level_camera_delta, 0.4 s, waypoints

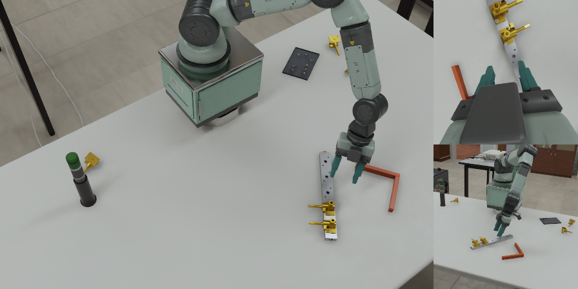R 360 1183 810, -16 94 -29, -95 -7 29, 53. Camera 1276, 0 79 61, 100 0 0

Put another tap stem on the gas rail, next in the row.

R579487624541485522500
